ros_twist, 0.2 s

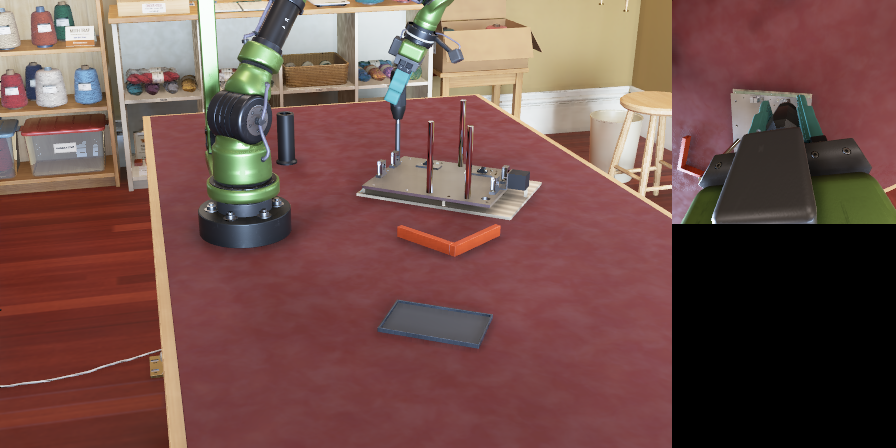R 355 248 177, -35 16 -92, 44 90 -1, 37. Camera -162 -1522 617, 20 91 -37, 98 -22 -1

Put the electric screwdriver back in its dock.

twist: {linear: {x: -0.002, y: 0.004, z: 0.025}, angular: {x: 0.00, y: 0.00, z: 0.00}}
gripper: {position: 0.020}
